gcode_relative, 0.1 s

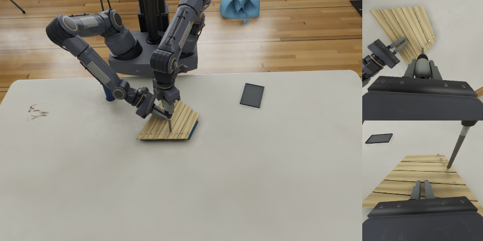R 473 68 48, 21 79 -57, 97 -25 0, 10. L 562 97 203, 0 0 -100, 82 58 0, 33. Base. Camera 1290 173 1011, -63 -2 -77, 1 100 -4

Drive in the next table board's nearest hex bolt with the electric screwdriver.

T1 G91 G1 X0.0 Y0.3 Z-0.1
T2 G91 G1 X0.0 Y0.0 Z0.0 A0.0 B0.0 C0.0 S23.1
